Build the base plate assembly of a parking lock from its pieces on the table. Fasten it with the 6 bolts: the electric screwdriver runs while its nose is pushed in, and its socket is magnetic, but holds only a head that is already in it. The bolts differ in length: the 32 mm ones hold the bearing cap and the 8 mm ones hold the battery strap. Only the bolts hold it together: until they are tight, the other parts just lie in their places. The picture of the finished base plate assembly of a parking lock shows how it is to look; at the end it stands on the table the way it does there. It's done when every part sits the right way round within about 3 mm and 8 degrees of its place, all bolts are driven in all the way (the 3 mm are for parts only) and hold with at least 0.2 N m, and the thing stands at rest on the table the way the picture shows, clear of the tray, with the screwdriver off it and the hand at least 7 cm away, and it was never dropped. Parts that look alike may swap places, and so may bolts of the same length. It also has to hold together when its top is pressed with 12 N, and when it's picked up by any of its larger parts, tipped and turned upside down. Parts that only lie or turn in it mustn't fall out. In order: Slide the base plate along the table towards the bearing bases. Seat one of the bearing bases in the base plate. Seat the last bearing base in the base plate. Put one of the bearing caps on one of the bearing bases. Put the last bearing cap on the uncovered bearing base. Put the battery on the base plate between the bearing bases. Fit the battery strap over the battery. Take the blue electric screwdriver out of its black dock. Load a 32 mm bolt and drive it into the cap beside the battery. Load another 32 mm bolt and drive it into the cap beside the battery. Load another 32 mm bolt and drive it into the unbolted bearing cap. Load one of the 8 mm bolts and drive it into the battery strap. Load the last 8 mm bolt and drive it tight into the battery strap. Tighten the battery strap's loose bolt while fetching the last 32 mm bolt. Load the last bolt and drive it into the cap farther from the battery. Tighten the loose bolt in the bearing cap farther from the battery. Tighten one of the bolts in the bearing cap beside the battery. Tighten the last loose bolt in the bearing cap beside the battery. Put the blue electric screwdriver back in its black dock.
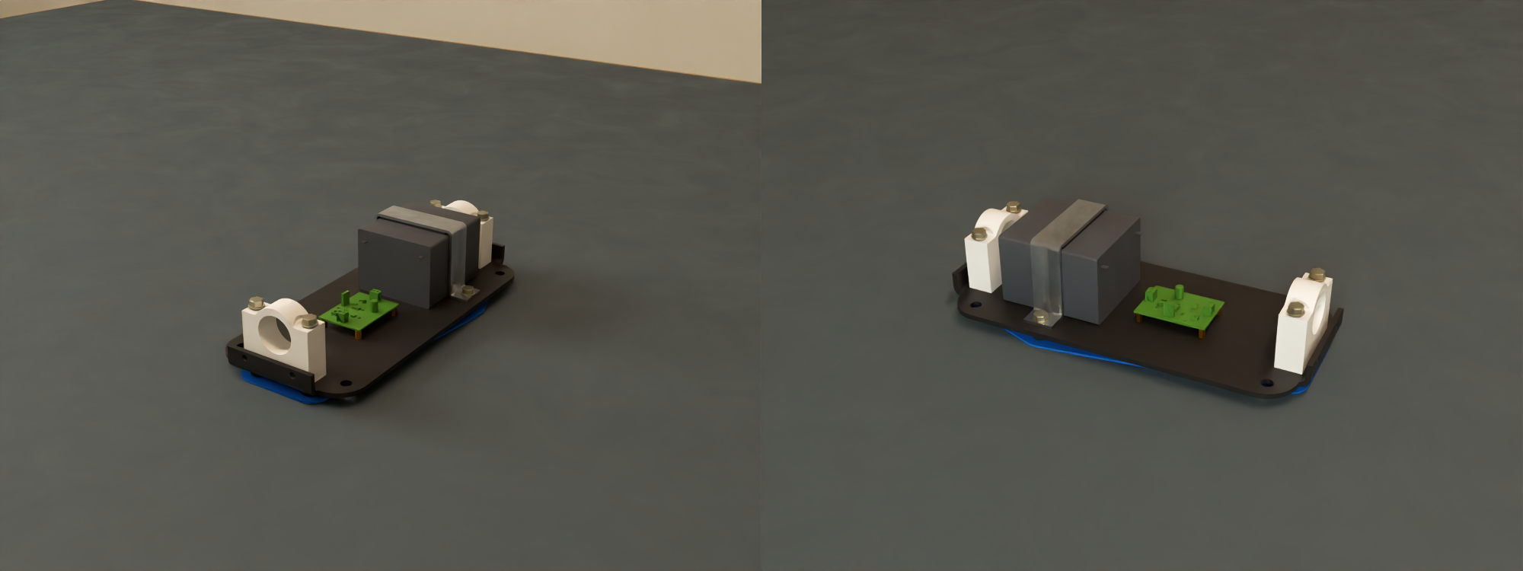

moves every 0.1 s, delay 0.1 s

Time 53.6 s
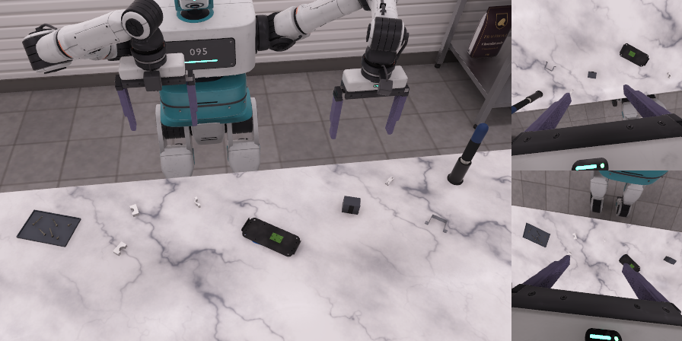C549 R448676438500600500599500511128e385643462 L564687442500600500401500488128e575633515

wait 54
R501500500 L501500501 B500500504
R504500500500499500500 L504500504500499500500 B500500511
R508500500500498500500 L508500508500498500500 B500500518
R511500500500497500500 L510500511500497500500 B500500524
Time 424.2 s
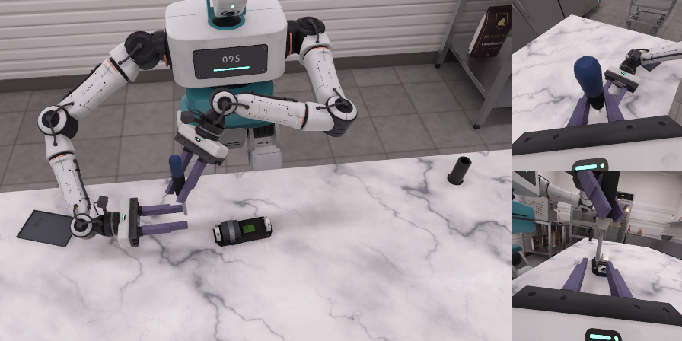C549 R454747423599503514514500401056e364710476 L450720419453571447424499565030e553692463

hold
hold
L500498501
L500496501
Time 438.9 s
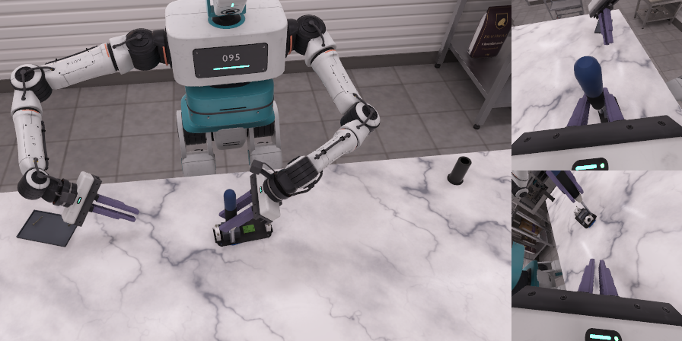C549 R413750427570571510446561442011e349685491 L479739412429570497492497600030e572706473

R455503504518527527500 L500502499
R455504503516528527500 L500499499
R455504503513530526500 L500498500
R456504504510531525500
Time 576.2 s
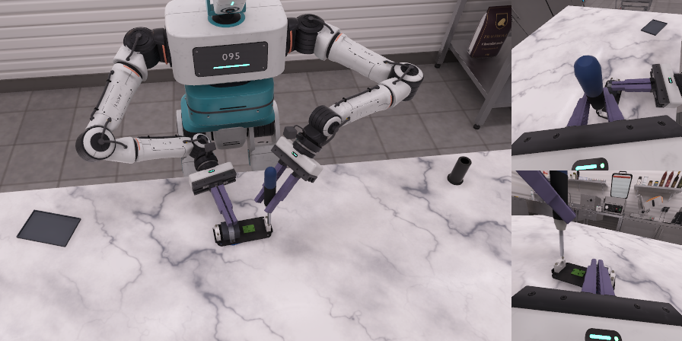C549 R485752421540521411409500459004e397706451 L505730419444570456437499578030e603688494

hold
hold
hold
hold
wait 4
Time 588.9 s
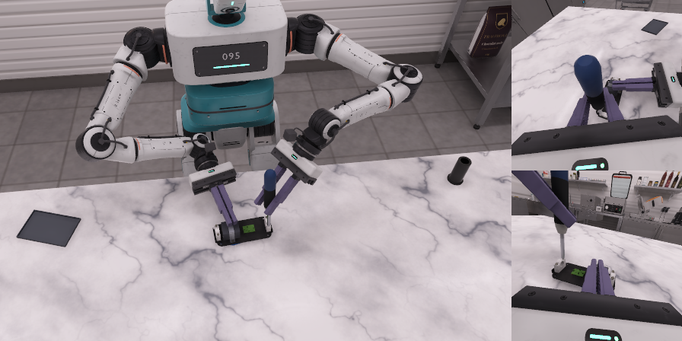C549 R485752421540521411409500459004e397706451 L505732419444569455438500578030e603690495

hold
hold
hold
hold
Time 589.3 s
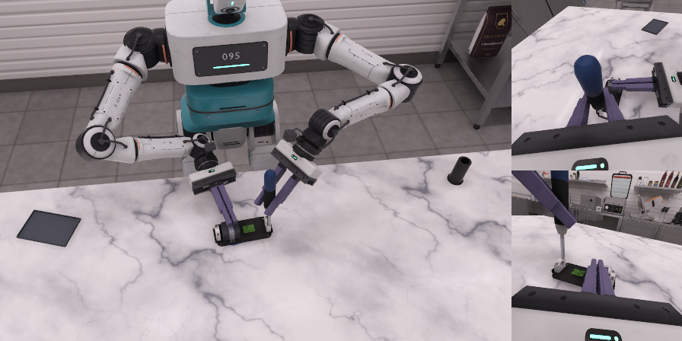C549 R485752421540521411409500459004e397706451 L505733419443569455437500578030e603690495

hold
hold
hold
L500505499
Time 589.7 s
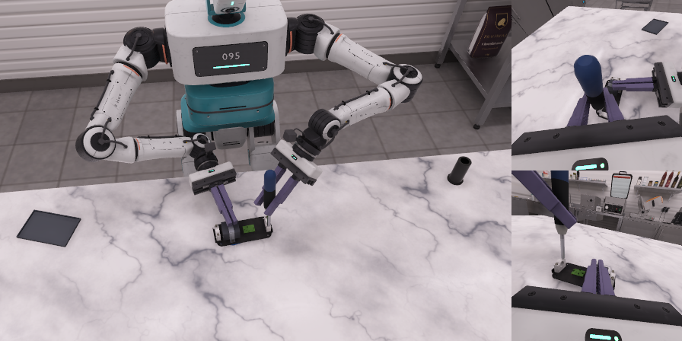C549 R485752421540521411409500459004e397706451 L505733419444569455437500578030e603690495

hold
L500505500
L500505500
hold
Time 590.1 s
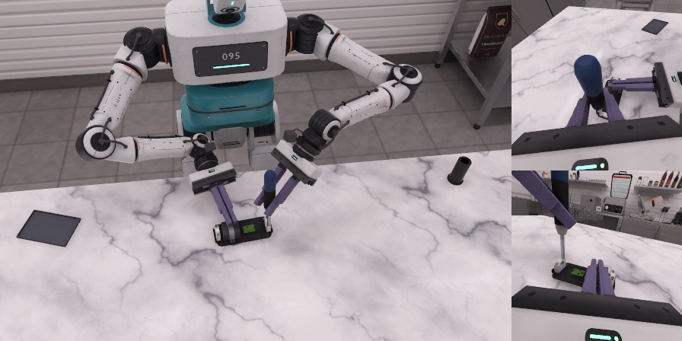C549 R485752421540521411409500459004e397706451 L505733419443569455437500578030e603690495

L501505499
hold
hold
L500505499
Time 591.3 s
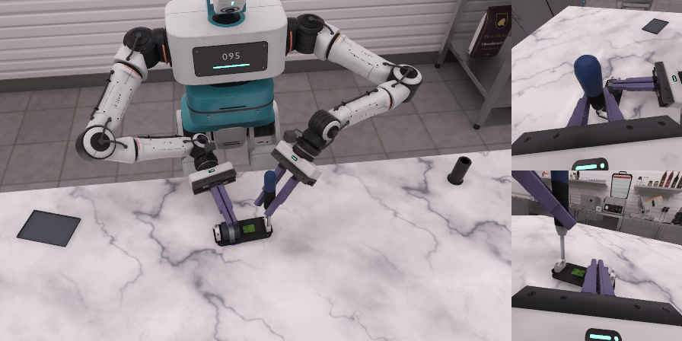C549 R485752421540521411409500459004e397706451 L505733419444569455437500578030e603690495

hold
L500505500
hold
hold
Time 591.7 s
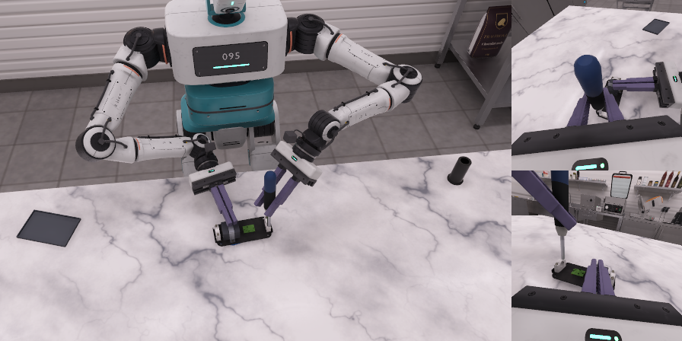C549 R485752421540521411409500459004e397706451 L505734419444569454436500577030e603691495

hold
hold
hold
hold
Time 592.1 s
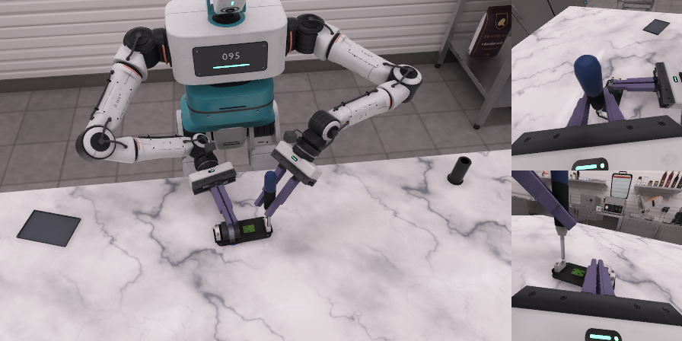C549 R485752421540521411409500459004e397706451 L505734418444569454436499577030e603691495

hold
hold
hold
hold
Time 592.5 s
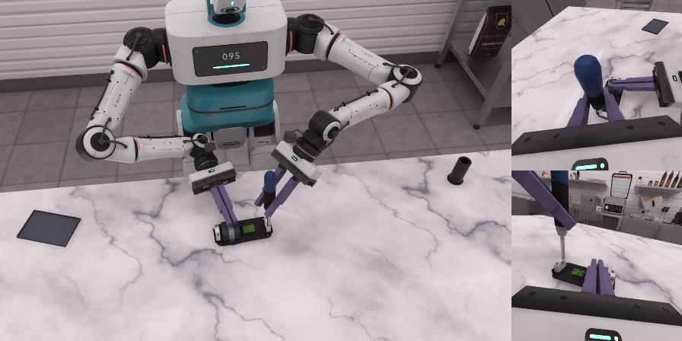C549 R485752421540521411409500459004e397706451 L505734419443569455437500578030e603691495

hold
hold
hold
hold
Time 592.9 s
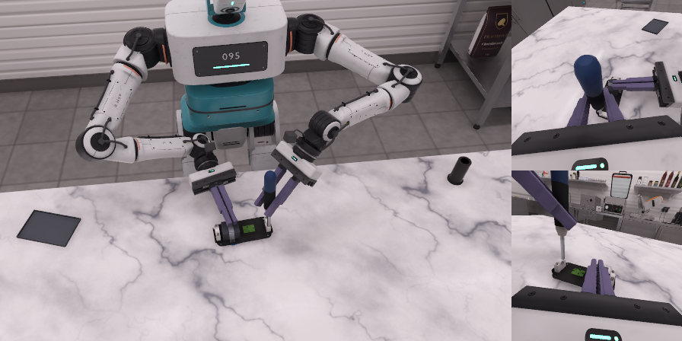C549 R485752421540521411409500459004e397706451 L505734419443569455437500578030e603691495

hold
hold
hold
hold
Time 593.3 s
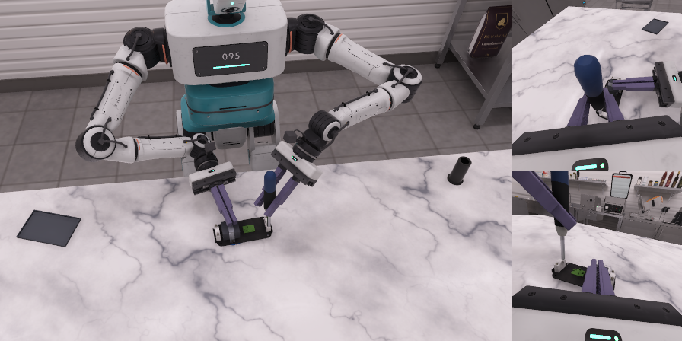C549 R485752421540521411409500459004e397706451 L505734419443569455437500578030e603691495

hold
hold
hold
hold
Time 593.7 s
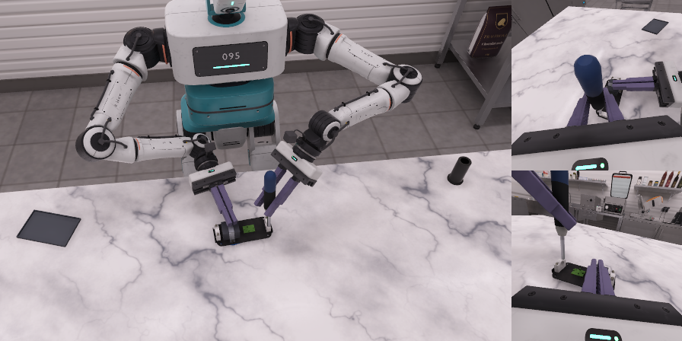C549 R485752421540521411409500459004e397706451 L505734419443569455437500578030e603691495

hold
L500502500
L500498500
L500495500e500493499
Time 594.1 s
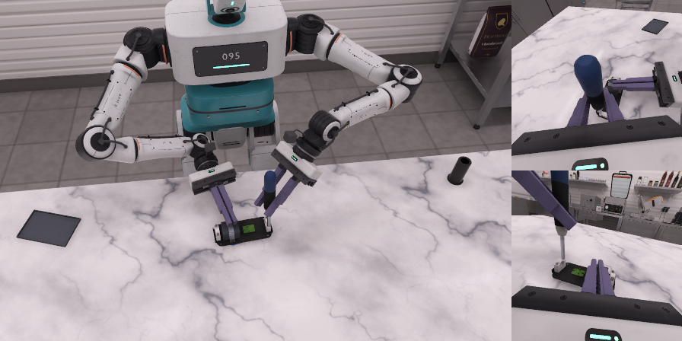C549 R485752421540521411409500459004e397706451 L505733419443569455437500578030e603690495

L499490500
L495484499
L489482498
L479480495
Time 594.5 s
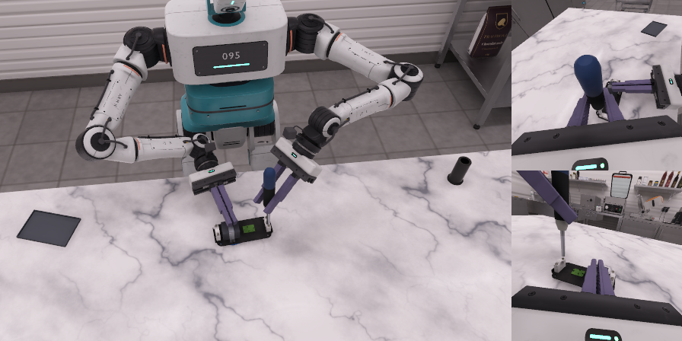C549 R485752421540522411409500459004e397706451 L504729418443569455437500578030e602688494

L470478493
L461484492
L456493491
L456505490e467500472
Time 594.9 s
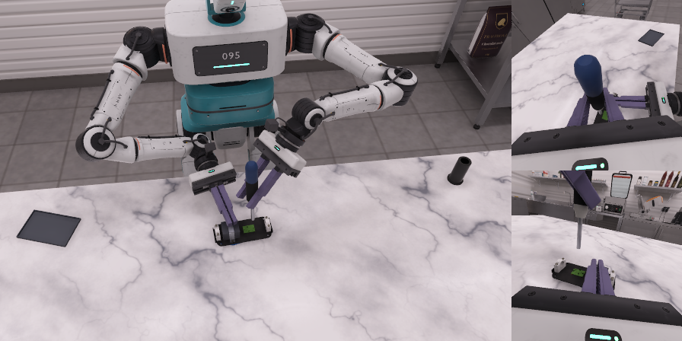C549 R485752421540522411409500459004e397706451 L489721415444569455438499578030e590685480

L460513490
L468519492
L477522496
L487516498
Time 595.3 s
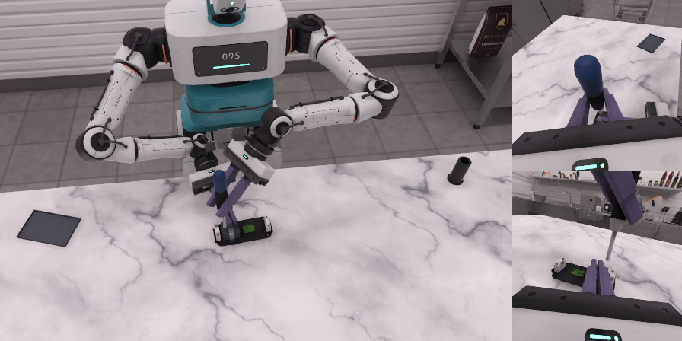C549 R485752421540521411409500459004e397706451 L474726412444569455438500578030e580687473

L495509499
hold
hold
hold
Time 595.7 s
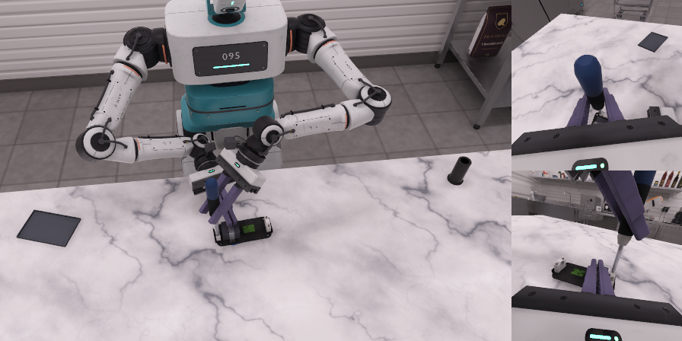C549 R485752421540521411409500459004e397706451 L470731411443569455437500578030e577690472

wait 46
L500500500
hold
L500501500
L501501500499500501500
hold
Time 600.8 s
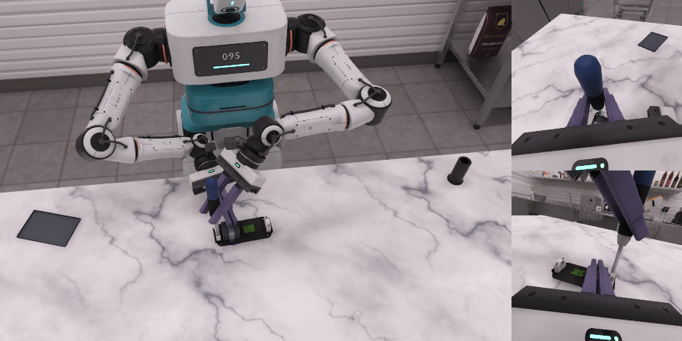C549 R485752421540521411409500459004e397706451 L470732411443569455437500578030e577690472

hold
L500499499
hold
hold
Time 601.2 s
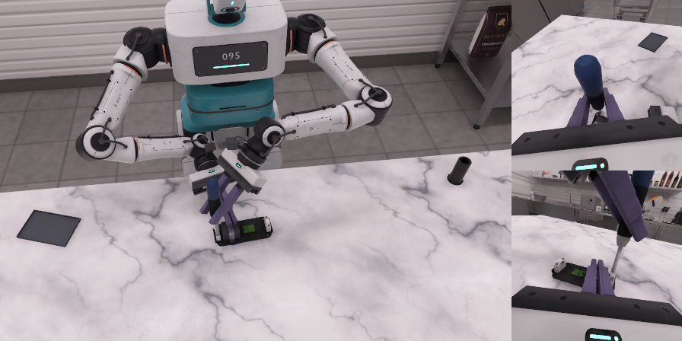C549 R485752421540521411409500459004e397706451 L470732411443568454437500578030e577691472

L500499500
L500500500
L500501500
L500503500
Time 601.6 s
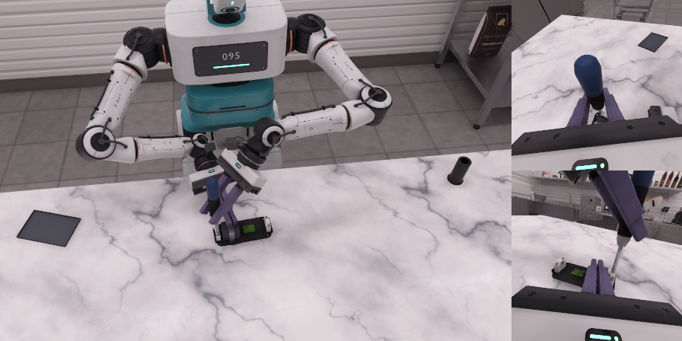C549 R485752421540521411409500459004e397706451 L470732411443568454437500578030e577691472

L500504499
L501504499
L501506499
hold
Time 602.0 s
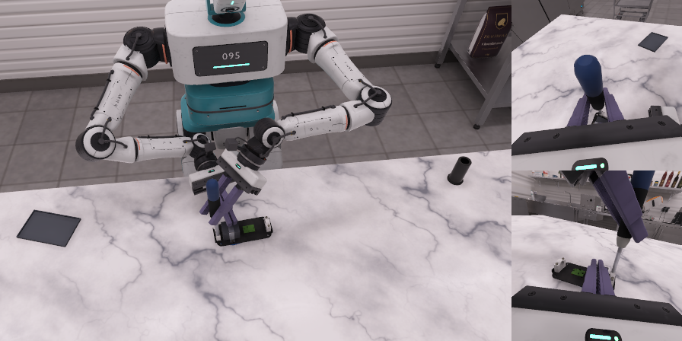C549 R485752421540521411409500459004e397706451 L470733411443568455438499578030e577691472

hold
L500505499
hold
hold
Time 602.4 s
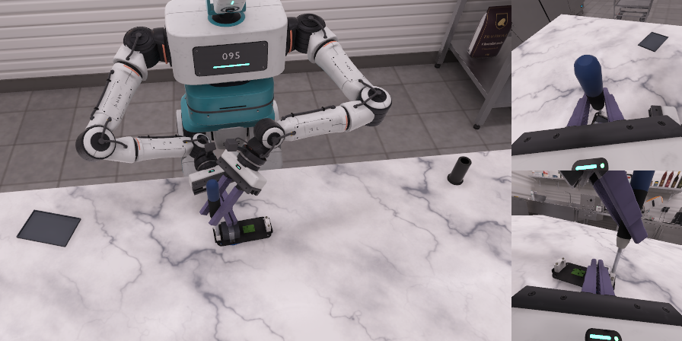C549 R485752421540521411409500459004e397706451 L470733411443568455437499578030e577691472

L501505499
hold
hold
hold
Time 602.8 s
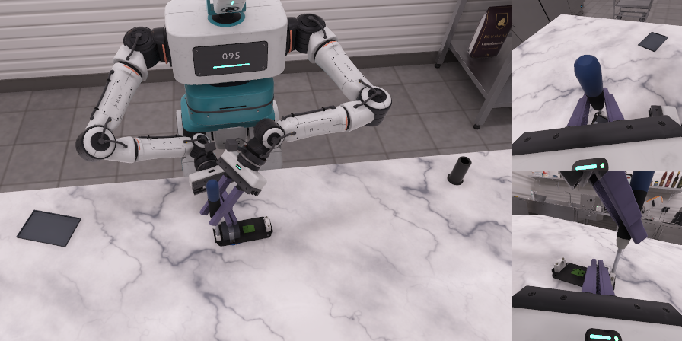C549 R485752421540521411409500459004e397706451 L470733411443568455438499578030e577691472

hold
hold
hold
hold
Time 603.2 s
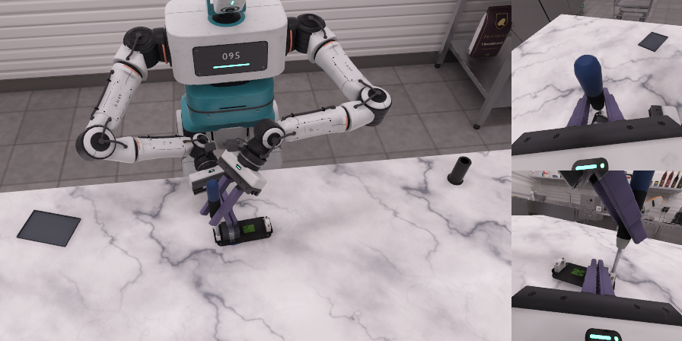C549 R485752421540521411409500459004e397706451 L470733411443568455438499578030e577691472

L500506499
hold
hold
hold
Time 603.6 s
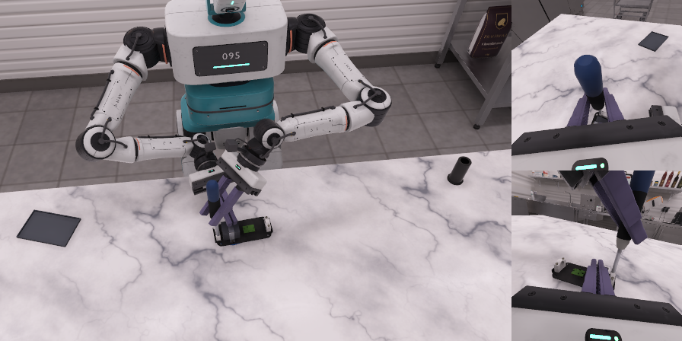C549 R485752421540521411409500459004e397706451 L470733411443568455437499578030e577691472

hold
hold
hold
hold
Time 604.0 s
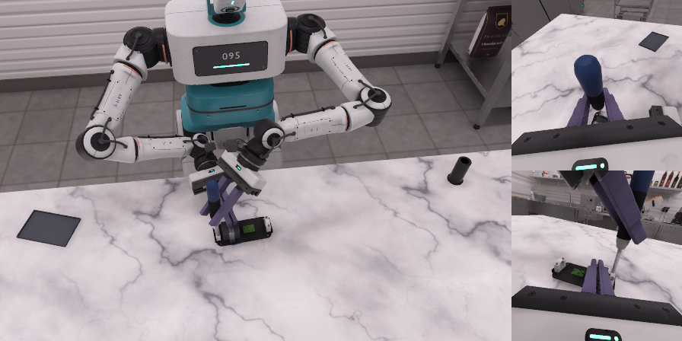C549 R485752421540521411409500459004e397706451 L470733411443568454437499578030e577691472

hold
hold
hold
hold
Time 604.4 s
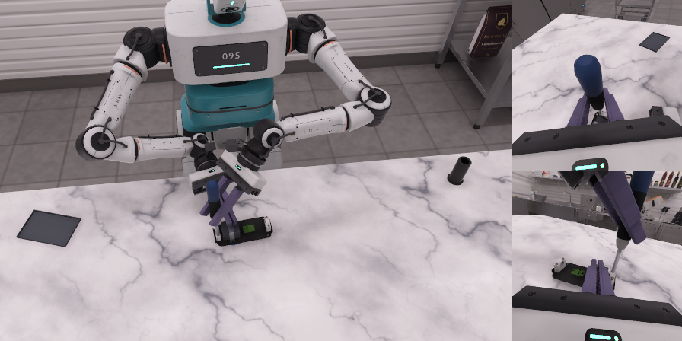C549 R485752421540521411409500459004e397706451 L470733411443568454436499577030e577692472

hold
hold
L500505500500500500500
hold
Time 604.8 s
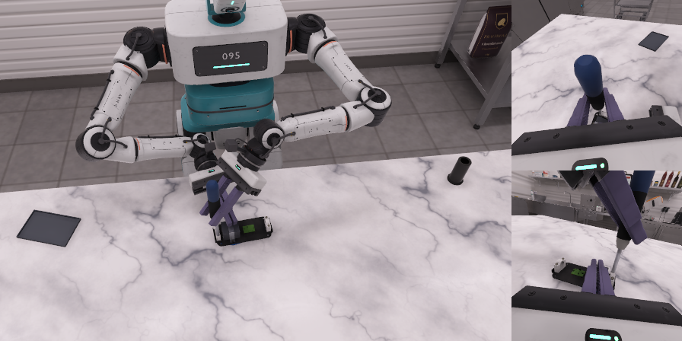C549 R485752421540521411409500459004e397706451 L470733411443568454437500578030e577691472

hold
hold
hold
hold
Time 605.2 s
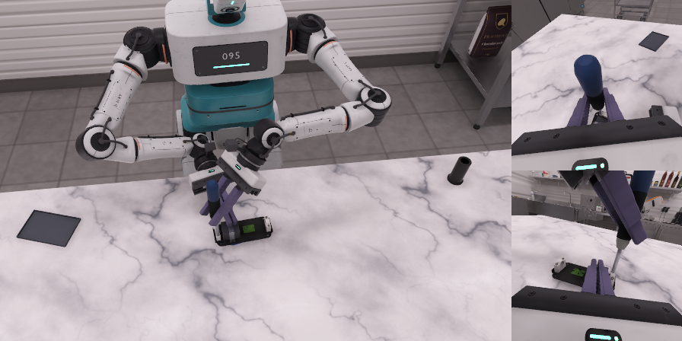C549 R485752421540521411409500459004e397706451 L470733411443568454437500578030e577692472

hold
hold
hold
hold
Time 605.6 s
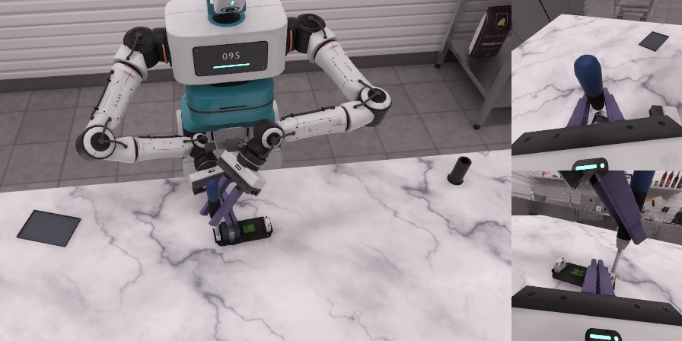C549 R485752421540521411409500459004e397706451 L470733411443568454437500578030e577692472

hold
L501503499
L501500499
L501497499
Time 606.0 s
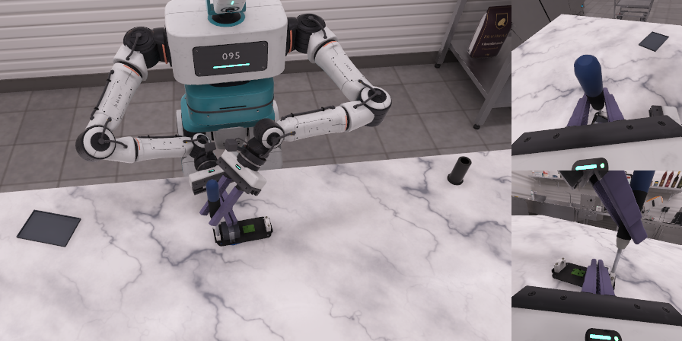C549 R485752421540521411409500459004e397706451 L470733411443568454437499578030e577691472

L501493499
L500489503
L499489508e502491499
L497495513
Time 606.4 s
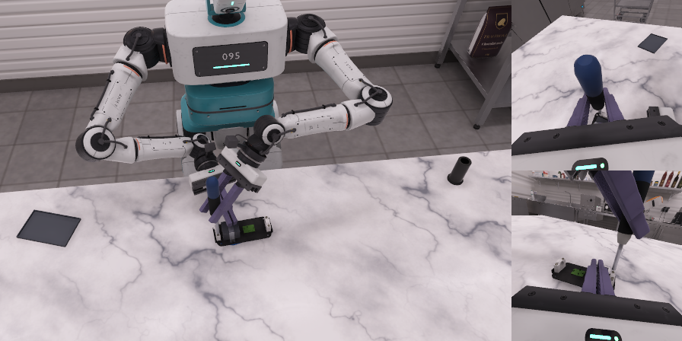C549 R485752421540521411409500459004e397706451 L470730412443568454437500578030e577690472

L496498516
L497499513
L499501508
L500502503
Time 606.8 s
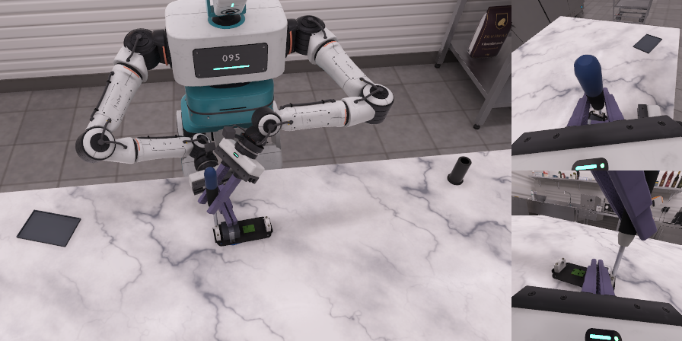C549 R485752421540522411409500459004e397706451 L469729418443568454437500578030e578689472

hold
hold
hold
hold
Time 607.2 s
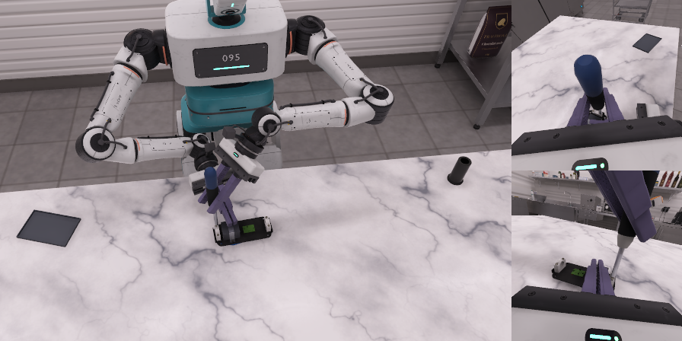C549 R485752421540521411409500459004e397706451 L469730418443568454437500578030e578690472

hold
hold
hold
hold
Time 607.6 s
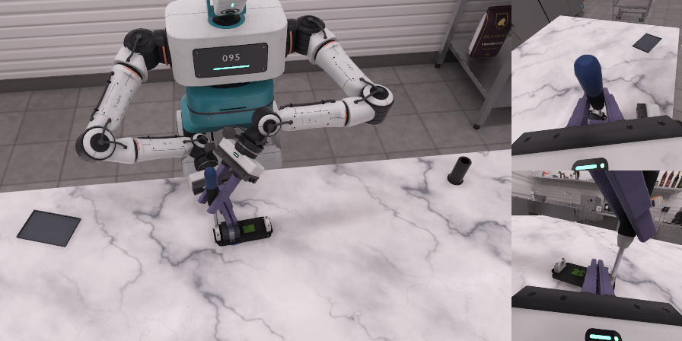C549 R485752421540521411409500459004e397706451 L469730418443568454437500578030e578690472

hold
hold
hold
hold
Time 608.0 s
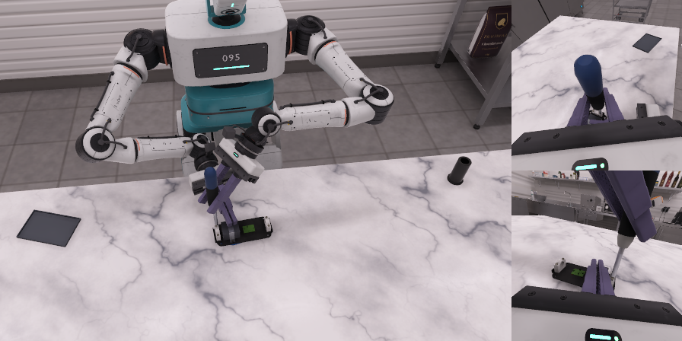C549 R485752421540521411409500459004e397706451 L469730418443568454437500578030e578690472

hold
hold
hold
hold
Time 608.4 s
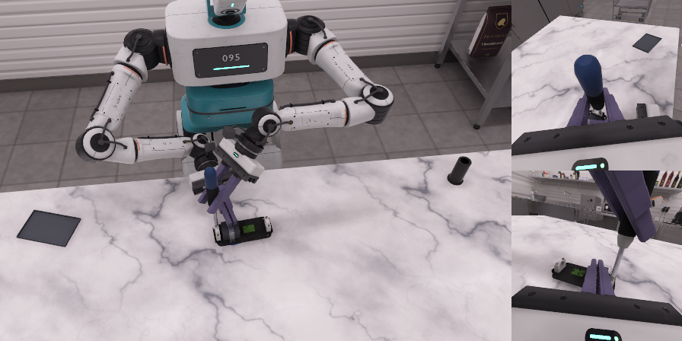C549 R485752421540521411409500459004e397706451 L469730418443568454437500578030e578690472

hold
hold
hold
hold
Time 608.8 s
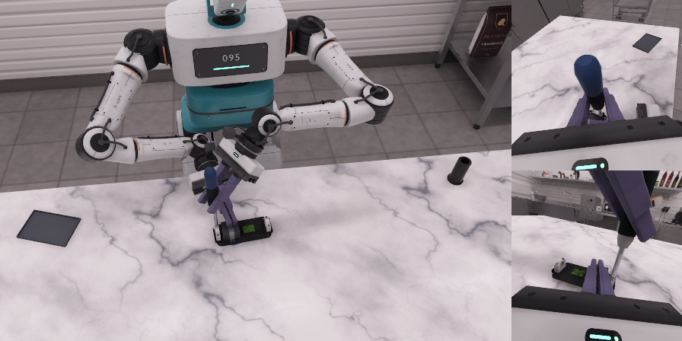C549 R485752421540521411409500459004e397706451 L469730418443568454437500578030e578690472

hold
hold
hold
hold
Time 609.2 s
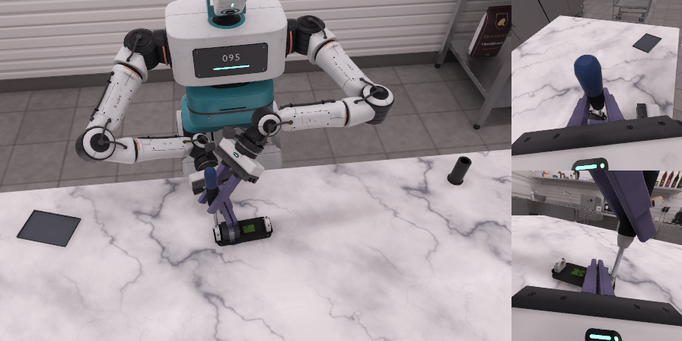C549 R485752421540521411409500459004e397706451 L469730418443568454437500578030e578690472

hold
hold
hold
hold
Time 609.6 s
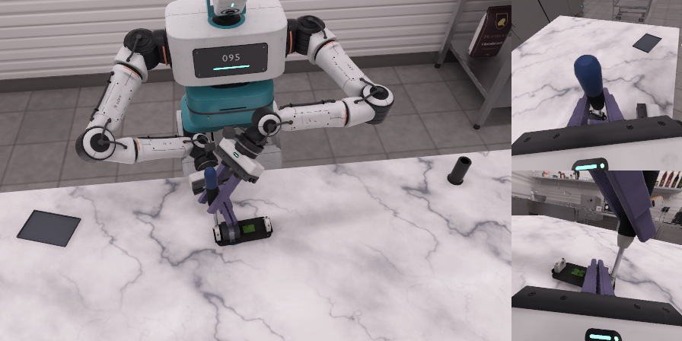C549 R485752421540521411409500459004e397706451 L469730418443568454437500578030e578690472

hold
hold
hold
hold
